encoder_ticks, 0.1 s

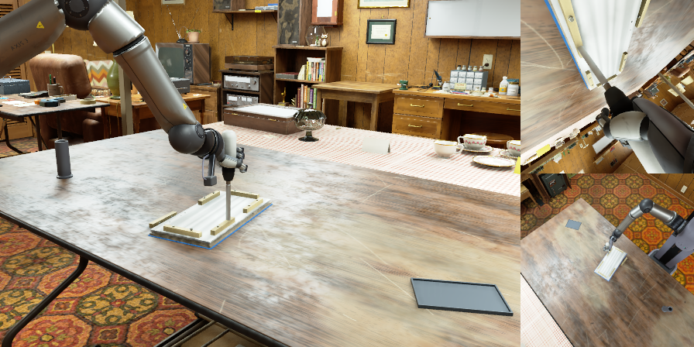R joints 139 39 -25 97 -66 43 -79, 554 -452 157, 83 -53 -20, 42 81 -40, 0, tips 31 55 86, 16 30 59, 5 28 61, -8 28 59. Torso joints 727. Base. Camera -295 -1114 438, 77 58 -27, 60 -80 1
3631,2493,1766,3155,1301,2534,1155,0,31,55,86,16,30,59,5,28,61,-8,28,59,727,0,0,2048

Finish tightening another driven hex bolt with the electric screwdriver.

3624,2498,1770,3155,1309,2540,1144,0,29,61,82,16,37,45,5,36,44,-7,35,37,727,0,0,2048
